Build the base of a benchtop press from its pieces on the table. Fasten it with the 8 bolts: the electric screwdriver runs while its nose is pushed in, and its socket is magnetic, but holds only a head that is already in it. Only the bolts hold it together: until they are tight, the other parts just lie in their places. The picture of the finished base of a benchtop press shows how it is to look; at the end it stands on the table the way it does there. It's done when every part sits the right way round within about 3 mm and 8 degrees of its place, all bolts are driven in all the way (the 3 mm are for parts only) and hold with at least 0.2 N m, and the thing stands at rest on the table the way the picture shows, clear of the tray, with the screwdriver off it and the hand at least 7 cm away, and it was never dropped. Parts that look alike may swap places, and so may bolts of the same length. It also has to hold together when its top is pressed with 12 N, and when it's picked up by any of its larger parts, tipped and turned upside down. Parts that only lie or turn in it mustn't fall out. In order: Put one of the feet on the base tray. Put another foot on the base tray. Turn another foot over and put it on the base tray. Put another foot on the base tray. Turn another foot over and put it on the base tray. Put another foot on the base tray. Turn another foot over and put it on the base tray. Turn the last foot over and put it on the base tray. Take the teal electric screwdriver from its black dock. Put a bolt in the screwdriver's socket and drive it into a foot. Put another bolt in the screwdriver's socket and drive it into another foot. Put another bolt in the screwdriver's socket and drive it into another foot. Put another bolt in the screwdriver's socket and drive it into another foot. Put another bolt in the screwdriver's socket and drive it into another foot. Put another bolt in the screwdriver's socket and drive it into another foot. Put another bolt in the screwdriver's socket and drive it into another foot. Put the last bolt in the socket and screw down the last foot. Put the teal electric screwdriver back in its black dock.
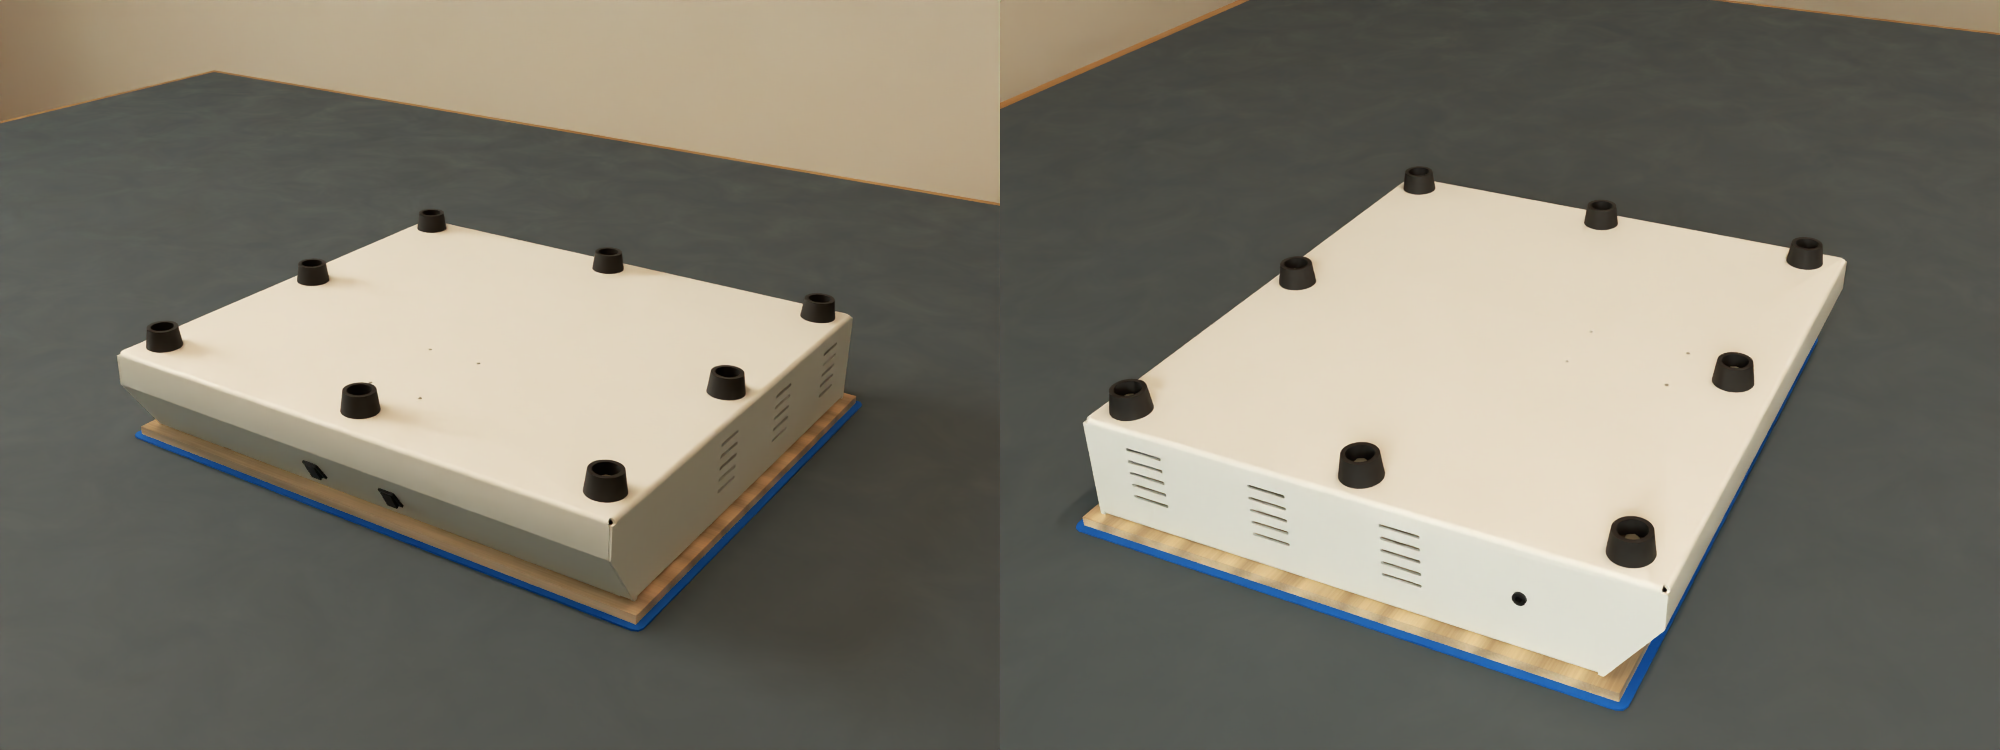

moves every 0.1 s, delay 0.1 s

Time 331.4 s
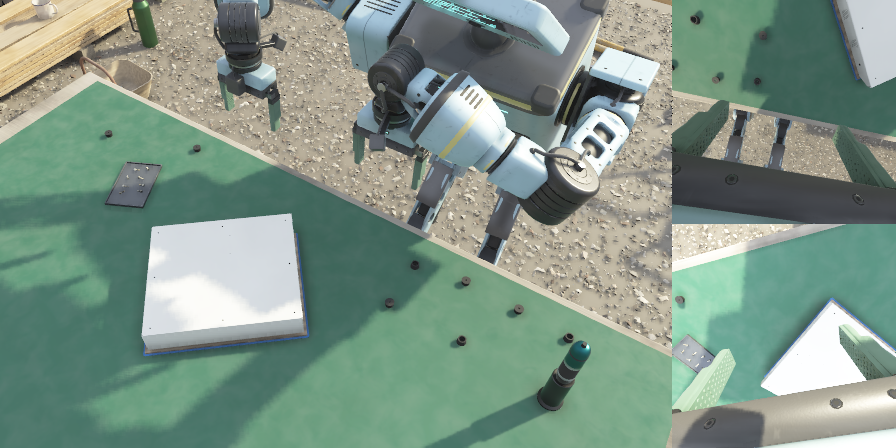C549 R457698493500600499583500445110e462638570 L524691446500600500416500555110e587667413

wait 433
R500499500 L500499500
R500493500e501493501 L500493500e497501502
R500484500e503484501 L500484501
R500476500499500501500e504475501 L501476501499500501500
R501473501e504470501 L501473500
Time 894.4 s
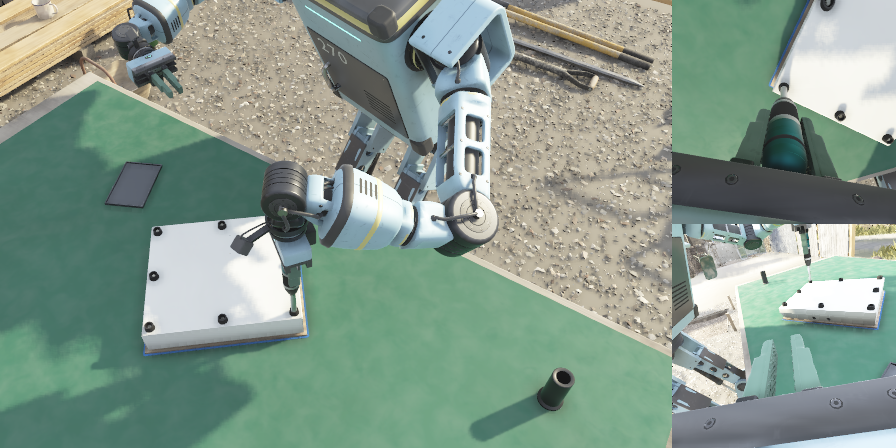C549 R404718541564516425424499435016e419693638 L480717407498600500464499593031e553689413

hold
hold
hold
L500505500
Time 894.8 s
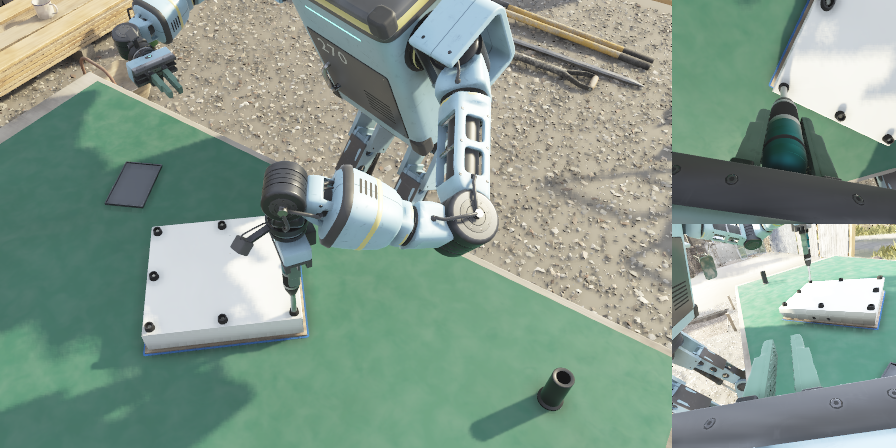C549 R404718541564516425424499435016e419693638 L480718407498600500464499593031e553689413

hold
hold
hold
L500505499
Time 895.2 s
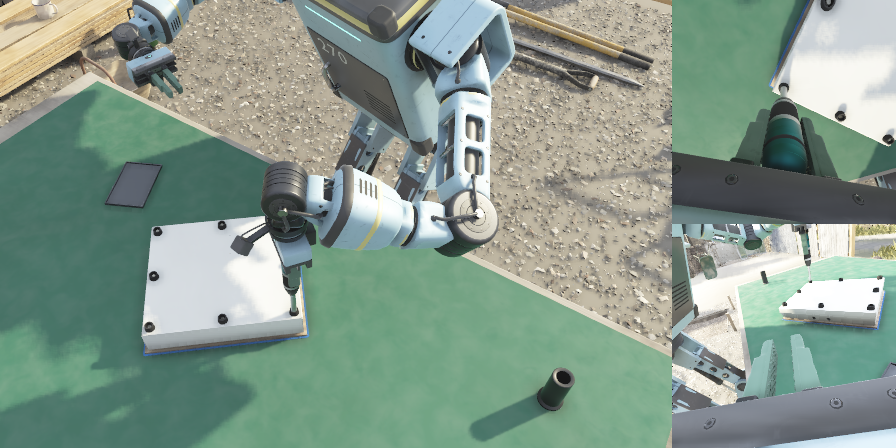C549 R404718541564516425424499435016e419693638 L480718407498600500464499593031e553689413

hold
L500505500
hold
hold
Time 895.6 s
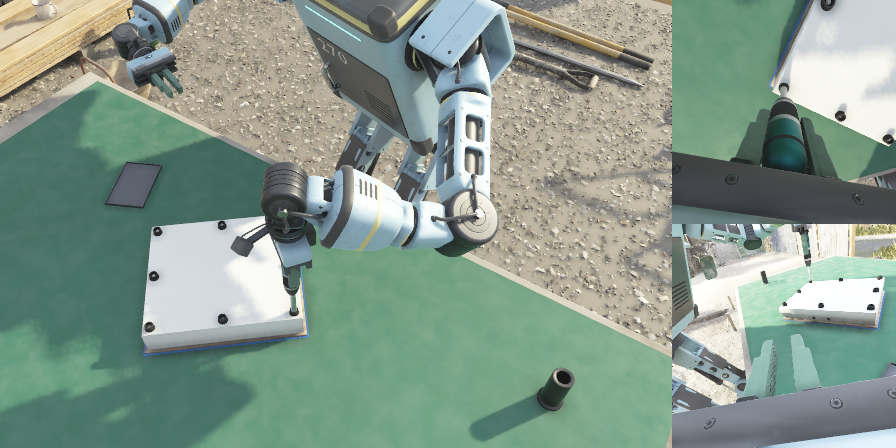C549 R404718541564516425424499435016e419693638 L480718407498600500464499593031e553690413

hold
hold
L500505500
hold
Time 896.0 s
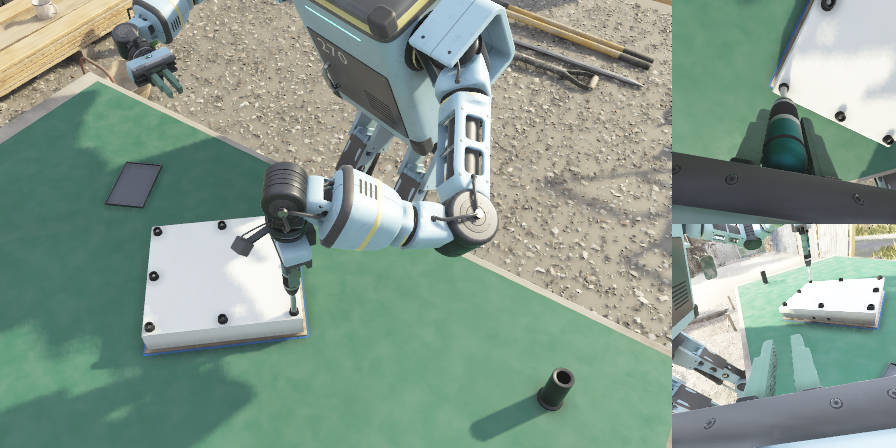C549 R404718541564516425424499435016e419693638 L480718407498600500464499593031e553690413

hold
hold
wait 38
L500500500
L500494500e501491496
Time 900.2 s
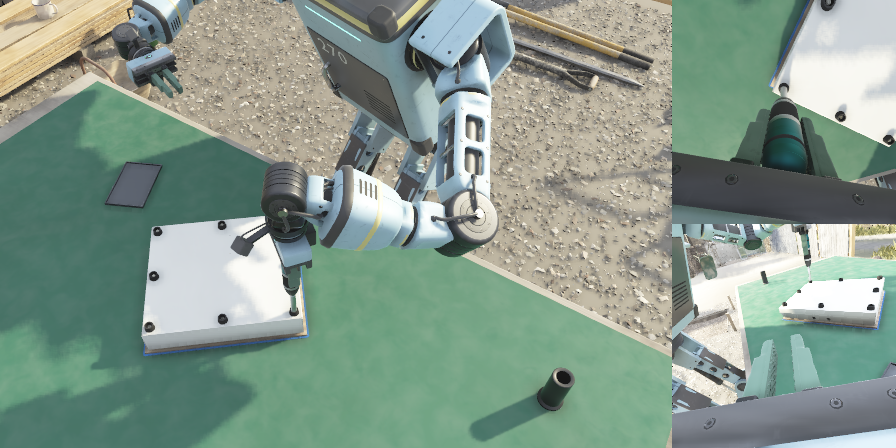C549 R404718541564516425424499435016e419693638 L480718407498600500464499593031e553689413

L500488500e503483494
L502482499e504479493
L513478496e515476493
L527483493e530475494
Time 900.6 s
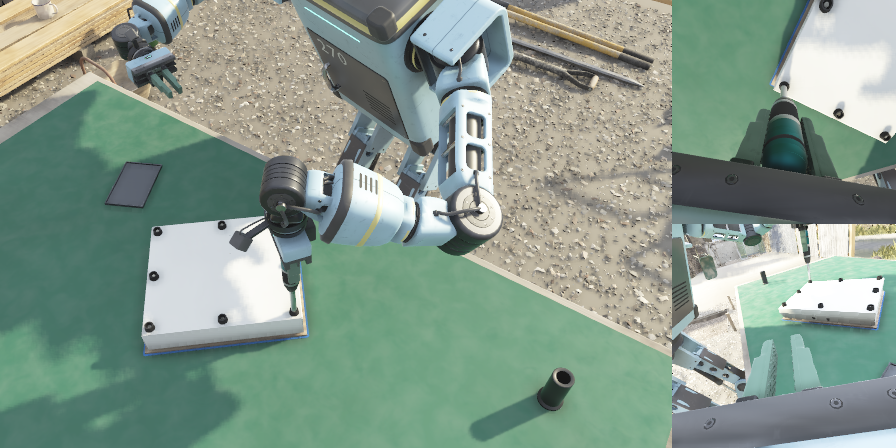C549 R404718541564516425424499435016e419693638 L480713407498600500464499593031e554684411

L540487488500499500500e543474496
L547493486
L551497485501499500500
L553498485501499500500
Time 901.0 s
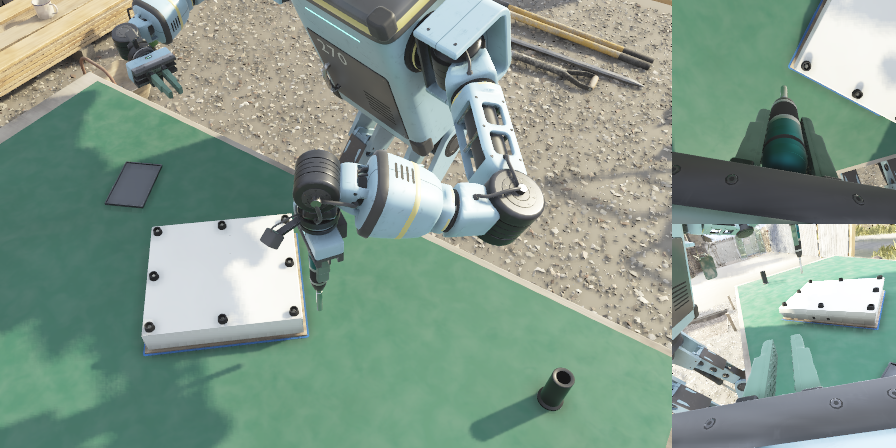C549 R404718541564516425424500435016e419693638 L498708402498600500463499593031e576673410

L553500484500499500500
L553501483500499500500
L552500483500498500500
L551499483
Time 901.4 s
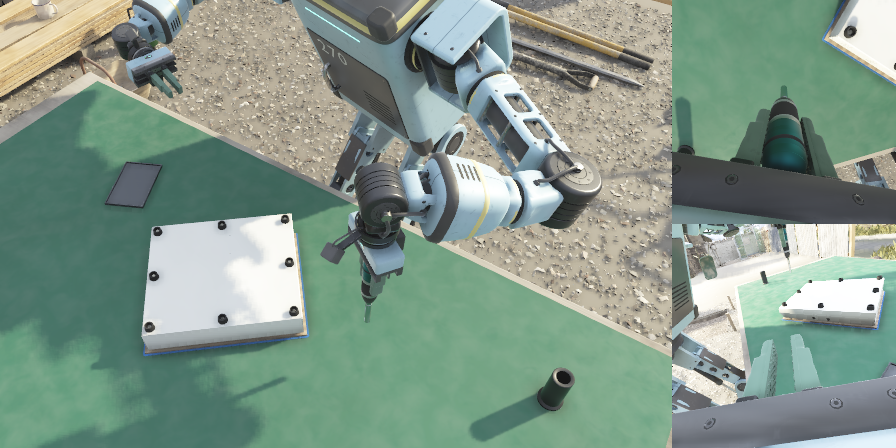C549 R404718541564516425424499435016e419693639 L521709395498600500462499592031e597667417

L551498483500499499500
L552497483500499499500
L552498484
L551499484500499500500
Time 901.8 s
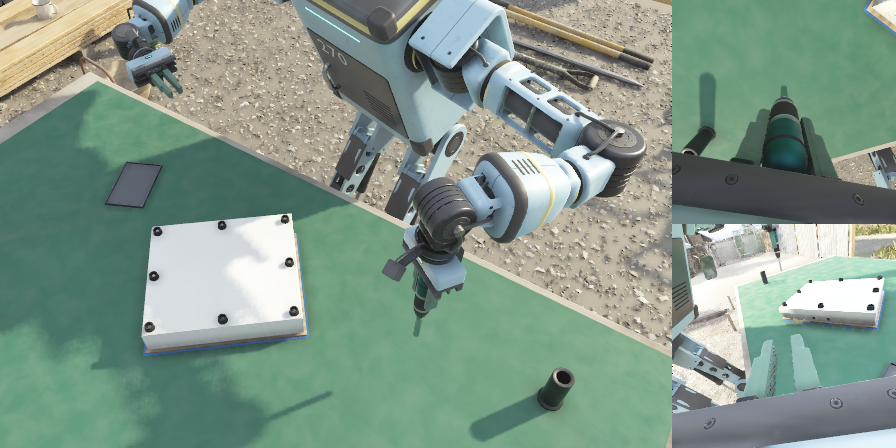C549 R404718541564516425424499435016e419693638 L543708387498600500460499592031e612657427

L551499484500498500500
L550499484
L550499484
L551499484500499500500e513491517
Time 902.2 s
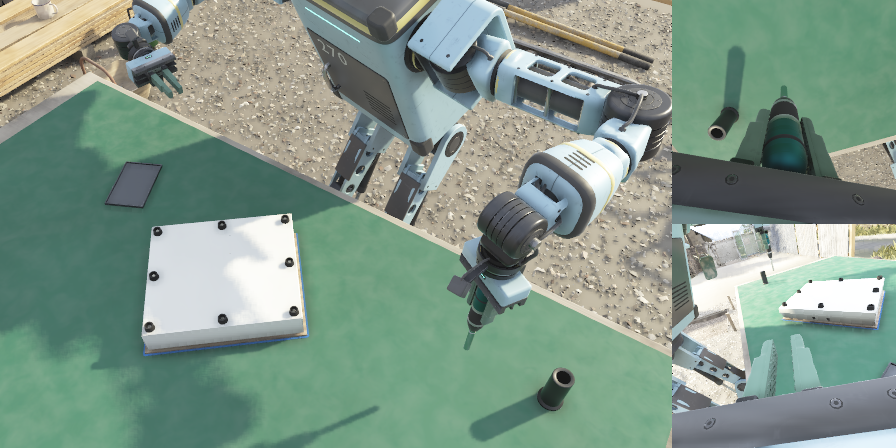C549 R404718541564516425424499435016e419693638 L565708380498600500459499591031e620649436

L552498484
L551497483499498500500
L548497484
L544498486500499499500
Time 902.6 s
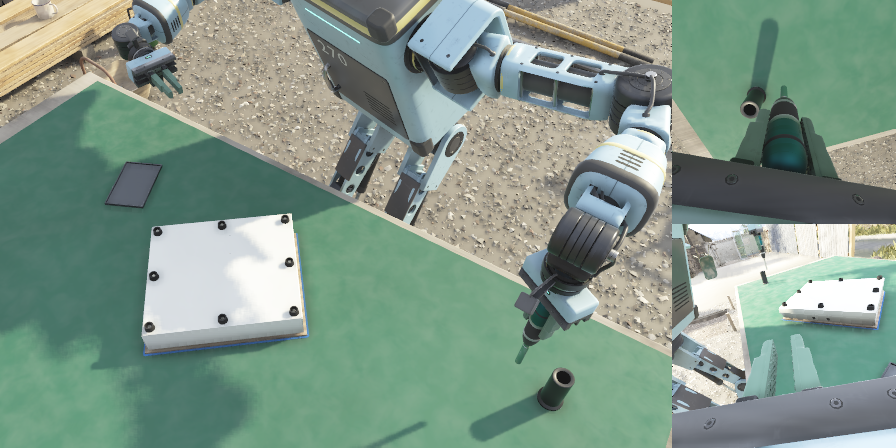C549 R404718541564516425424499435016e419693639 L587707373498600500457499590031e624646442

L535498490
L525499493
L514499496
hold
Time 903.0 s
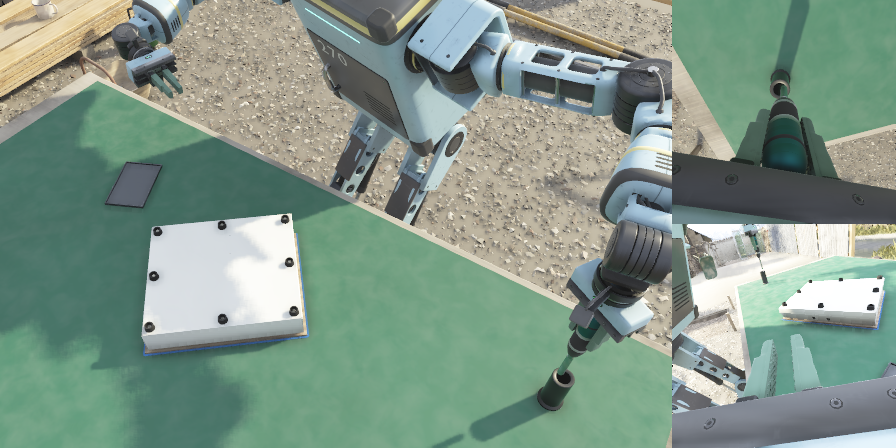C549 R404718541564516425424500435016e419693639 L601707369498600500456499590031e625646442

hold
hold
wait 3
L500500501
L500506501
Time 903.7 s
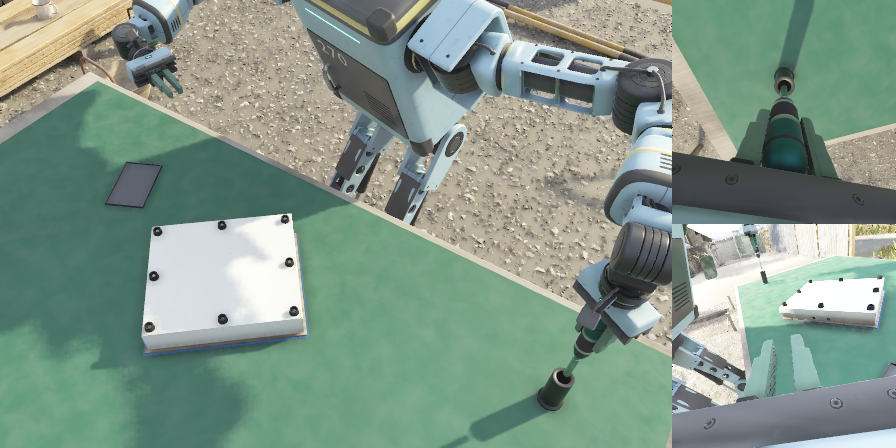C549 R404718541564516425424499435016e419693639 L601707369499600500456499590031e625646442

L500513501
L500518501
L500520501
L500521501
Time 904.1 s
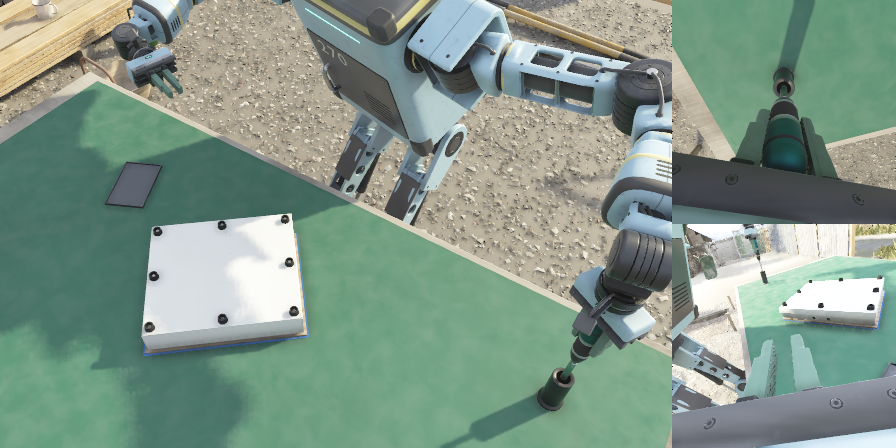C549 R404718541564516425424499435016e419693639 L601713369499600500456499590031e624647442

L499521500
L499521500
L500521501
L501520501
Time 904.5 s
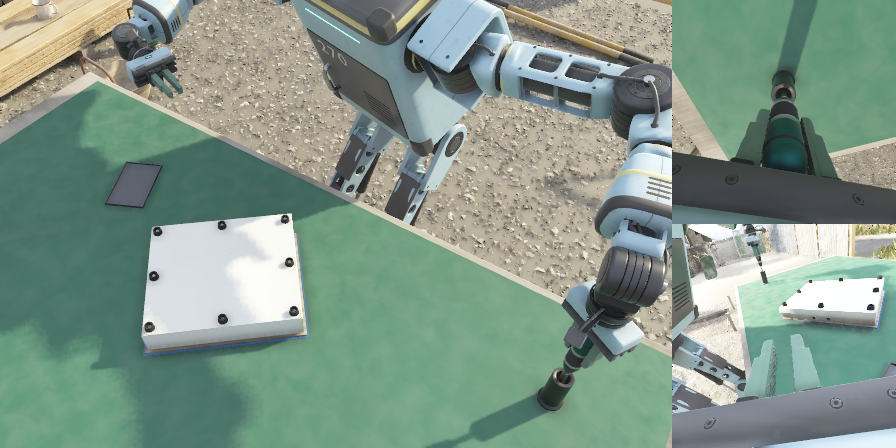C549 R404718541564516425424500435016e419693639 L601723369499600500456499590031e624648440

L501517501
L500513500
L500508500
L499506500
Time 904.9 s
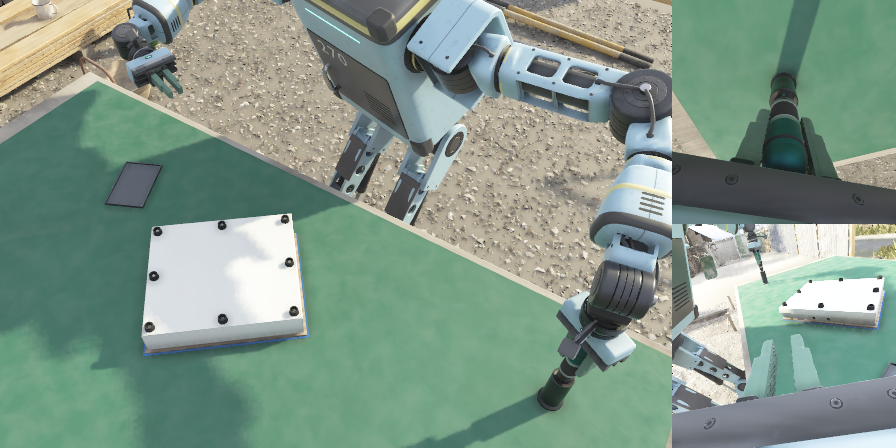C549 R404718541564516425424500435016e419693639 L601729369499600500456499590031e623649439

L499506500500500500525
L500505500
hold
hold
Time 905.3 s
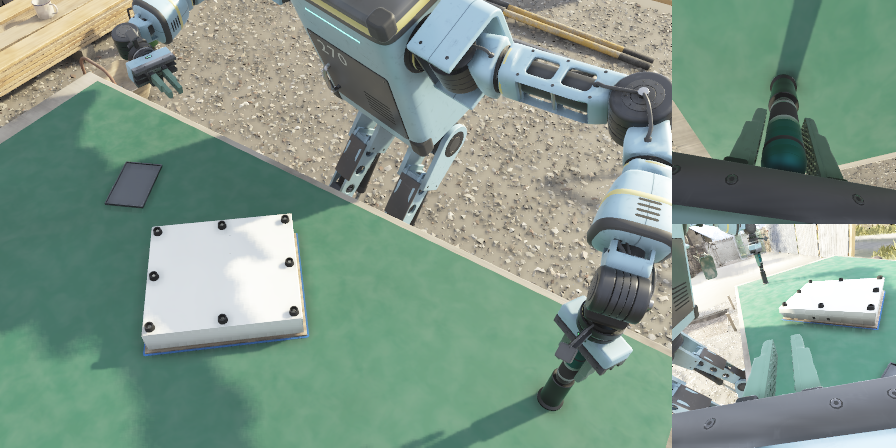C549 R404718541564516425424500435016e419693639 L601732369499600500456499590052e622650438

hold
hold
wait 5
L500495500
L500489500
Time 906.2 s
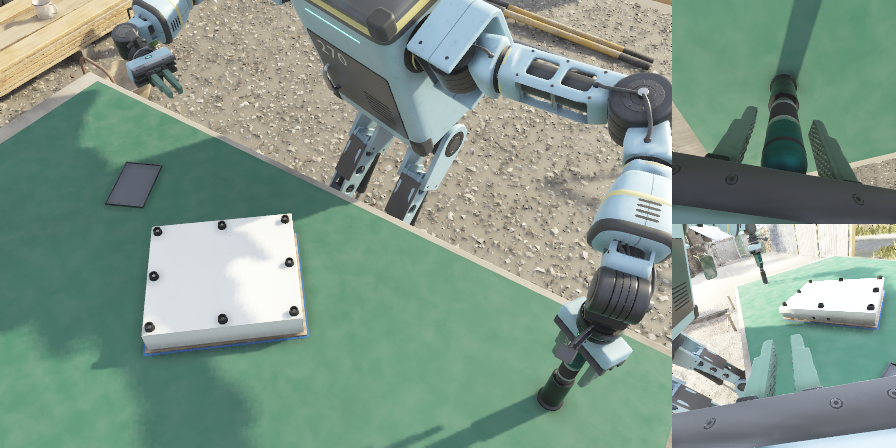C549 R404718541564516425424500435016e419693639 L601731369499600500456499590056e623650438

L500480500
L500472499e505497506
L501466499
L501463500
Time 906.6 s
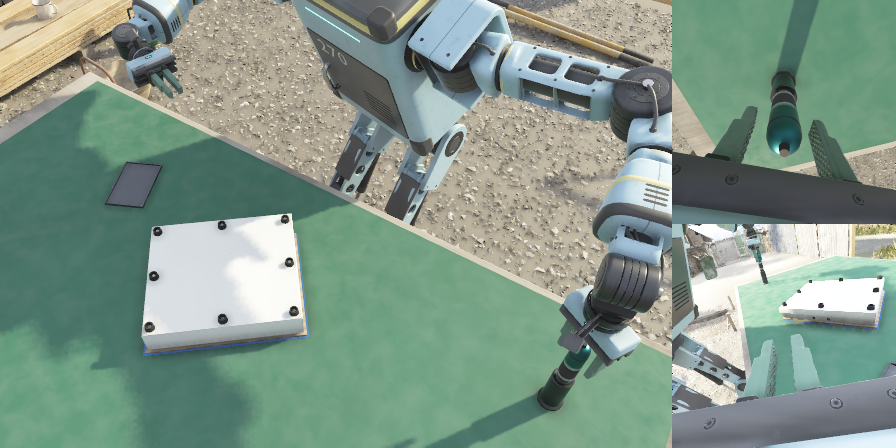C549 R404718541564516425424499435016e419692638 L601720369498600500456500590056e624648441

L501465501
L500467501
L500474501
L500481500
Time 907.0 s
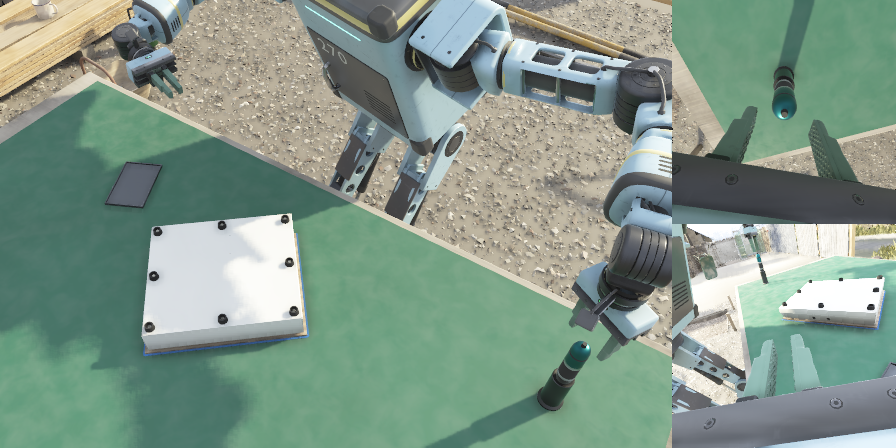C549 R404718541564516425424500435016e419693638 L602706370499600500456500590056e625646443

L500489500
L500495500
hold
hold
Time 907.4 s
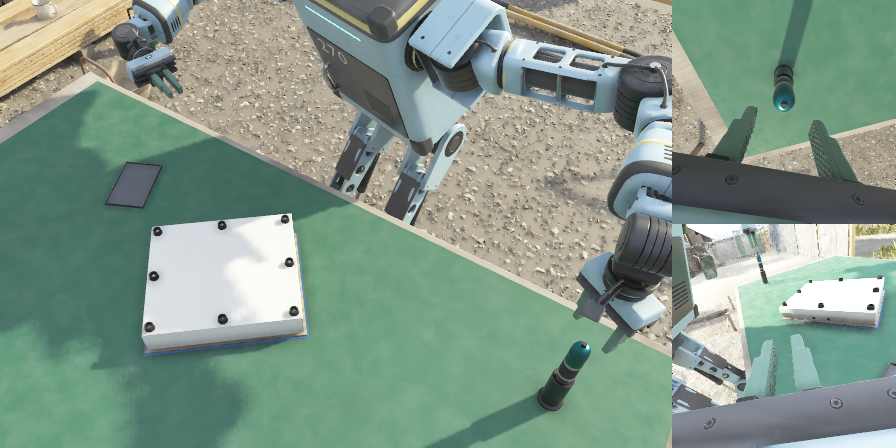C549 R404718541564516425424500435016e419693638 L602703370499600500456499590056e625645443

hold
hold
hold
hold
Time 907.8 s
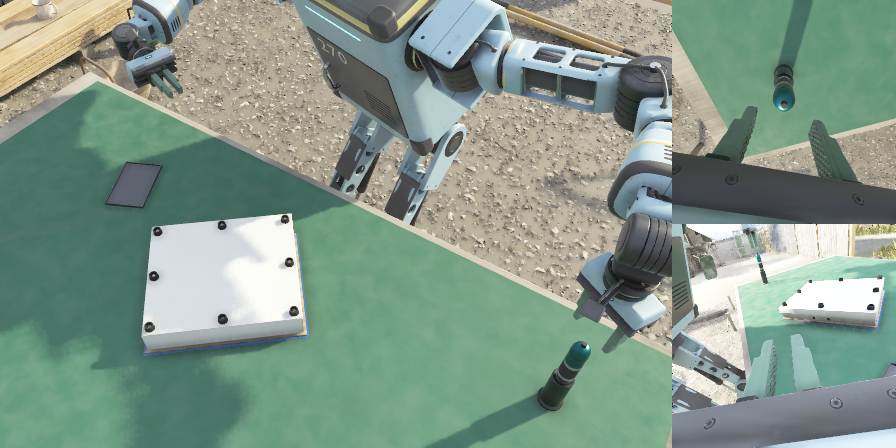C549 R404718541564516425424500435016e419693638 L602703370499600500456499590056e625645443

hold
hold
hold
hold
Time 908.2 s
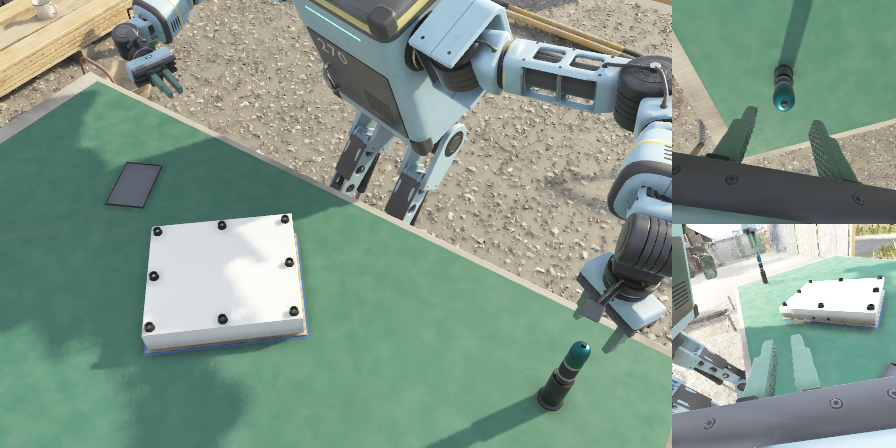C549 R404718541564516425424500435016e419693638 L602703370499600500456499590056e625645443

done
